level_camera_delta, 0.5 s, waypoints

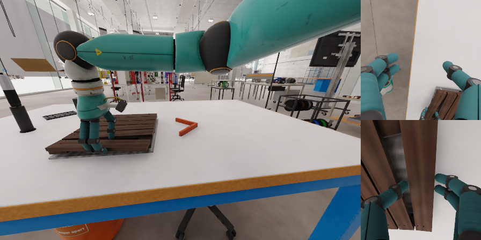R -224 183 316, -3 99 12, 0 12 -99, 47, tips 0 -32 145, 12 33 146, -12 33 146. L -576 62 152, 0 100 0, -23 0 97, 79, tips 0 49 145, 12 -48 147, -12 -48 146. Base. Head -30 20. Camera 230, 0 34 94, 100 0 0

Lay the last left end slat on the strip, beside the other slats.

R501497506517497500503t500498500i500500500m500500500 L500500500500500500501t500500500i500500500m500500500 B500500500
